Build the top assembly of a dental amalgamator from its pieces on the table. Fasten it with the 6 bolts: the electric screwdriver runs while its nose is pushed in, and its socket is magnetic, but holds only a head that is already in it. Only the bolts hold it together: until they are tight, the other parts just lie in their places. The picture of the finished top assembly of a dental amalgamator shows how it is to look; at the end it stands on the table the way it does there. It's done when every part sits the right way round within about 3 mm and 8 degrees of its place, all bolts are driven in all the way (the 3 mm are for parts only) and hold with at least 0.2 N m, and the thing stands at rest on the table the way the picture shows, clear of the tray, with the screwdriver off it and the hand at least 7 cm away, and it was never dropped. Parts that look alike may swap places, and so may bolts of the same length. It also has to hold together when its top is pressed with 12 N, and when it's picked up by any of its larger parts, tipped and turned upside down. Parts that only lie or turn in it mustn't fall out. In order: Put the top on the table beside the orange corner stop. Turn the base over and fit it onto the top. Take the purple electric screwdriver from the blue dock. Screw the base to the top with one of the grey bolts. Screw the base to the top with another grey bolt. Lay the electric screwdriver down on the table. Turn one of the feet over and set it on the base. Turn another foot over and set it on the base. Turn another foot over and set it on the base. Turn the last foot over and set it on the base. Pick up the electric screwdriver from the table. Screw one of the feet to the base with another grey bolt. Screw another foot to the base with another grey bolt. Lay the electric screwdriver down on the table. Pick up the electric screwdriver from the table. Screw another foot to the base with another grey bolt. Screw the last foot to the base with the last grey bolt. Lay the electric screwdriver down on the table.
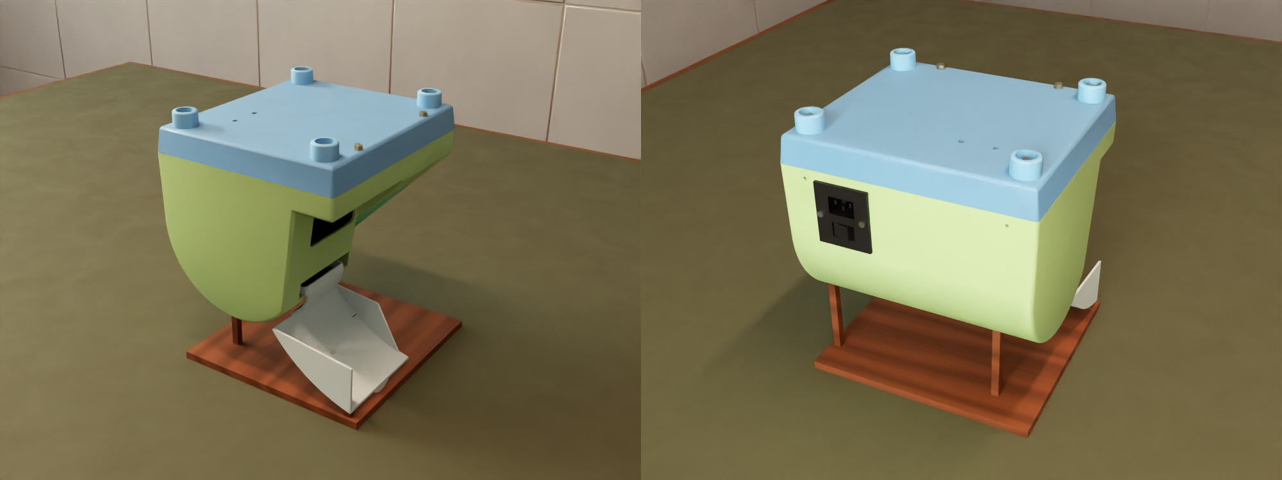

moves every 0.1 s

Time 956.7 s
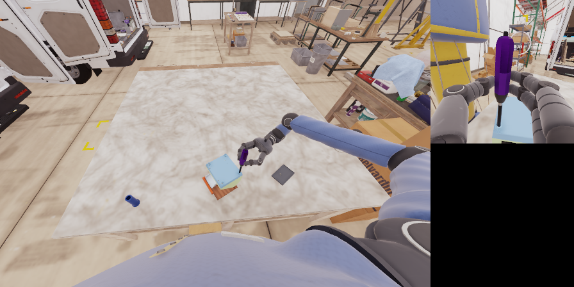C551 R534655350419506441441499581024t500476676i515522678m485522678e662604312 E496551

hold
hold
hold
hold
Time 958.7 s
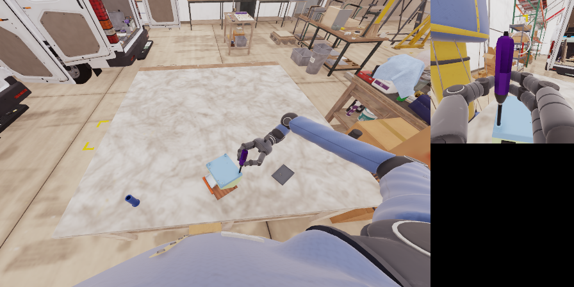C551 R533656350419506441441499581024t500476676i515522678m485522678e659614310 E496551

hold
hold
hold
R499502499
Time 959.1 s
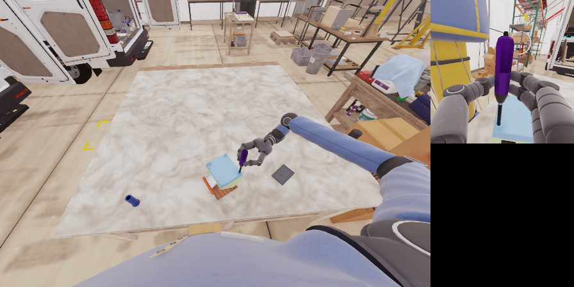C551 R534656350419506441441499581024t500476676i515522678m485522678e659614310 E496551

hold
R499502498
hold
hold
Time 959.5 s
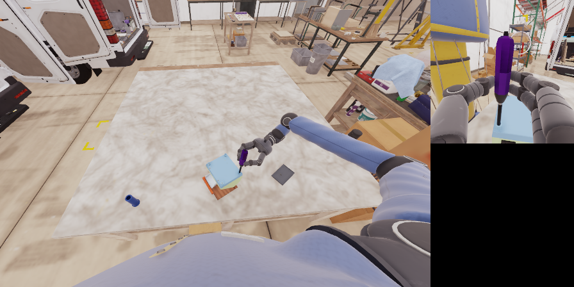C551 R534656350419506441441499581024t500476676i515522678m485522678e659615310 E496551

hold
Rt500526489i500474489m500474489
Rt500524490m500472488
Rt500526489m500474489
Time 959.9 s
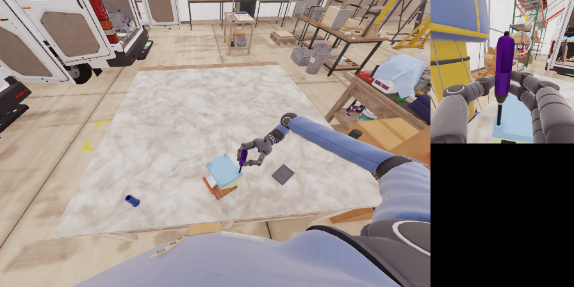C551 R533656350420506441441499581024t500476676i515523678m485522678e659614310 E496551

Rt500527488i500475490
Rm500475490
R499502498
hold
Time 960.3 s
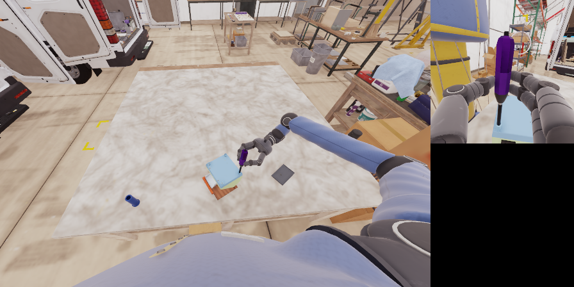C551 R534656350419506441441499581024t500476676i515523678m485522678e659615310 E496551

hold
hold
hold
hold
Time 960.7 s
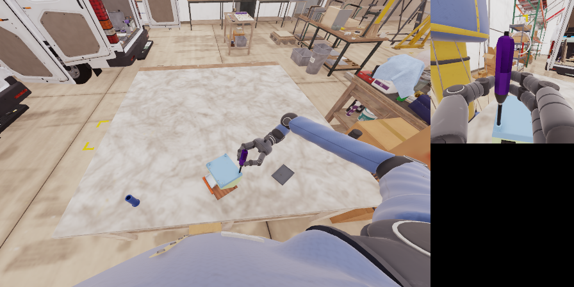C551 R534656350419506441441499581024t500476676i515523678m485522678e659615310 E496551

hold
hold
Re490522494
R499502498500500499500
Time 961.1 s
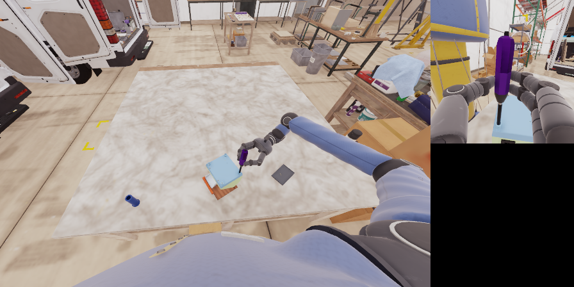C551 R533656350419506441441499581024t500476676i515523678m485522678e658618309 E496551

R498501498e497505500
R497500499500500498500t500529487i500477491m500477491e502491506
R494499500499500496500e502491506
R492498501498500493500e502490508
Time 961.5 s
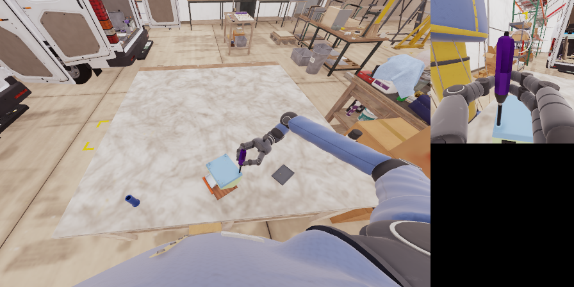C551 R532655351420508441441503581024t500477676i515523678m485522678e657618309 E496551

R489499502498500491500e501488511
R487499502497500489500e500485513
R486500503496500488500e499483515
R485500503496501488500e498483516
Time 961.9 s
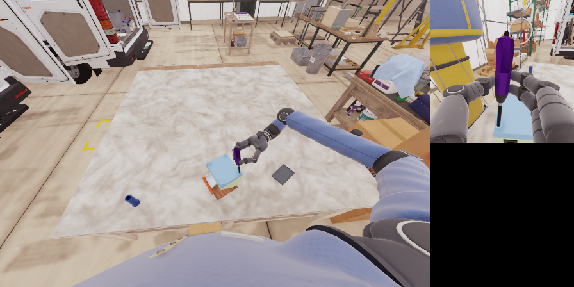C551 R527655352422517440442516580024t500477676i515523678m485522678e657612314 E496551

R485501502497501488500e497483516
R485502502497500487500e496483518
R485503502497500487500e494484520
R485503502497500488500e493485519
